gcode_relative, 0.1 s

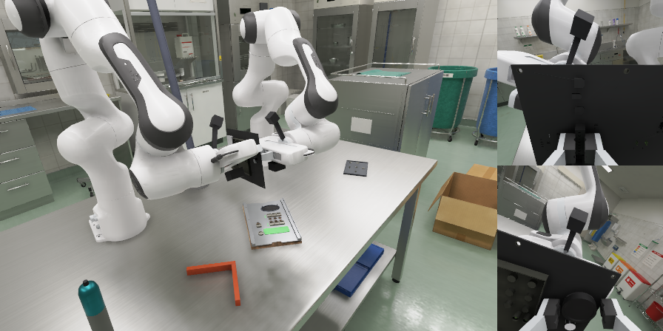R 483 -157 314, 26 97 1, 83 -23 50, 40. L 465 -122 283, -27 -96 -1, -95 26 -14, 8. Camera 964 -655 585, -64 65 -41, 73 69 -5

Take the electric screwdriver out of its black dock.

T1 G91 G1 X-0.8 Y-3.0 Z-1.1
T2 G91 G1 X0.0 Y0.0 Z0.0 A0.0 B0.0 C0.0 S0.0
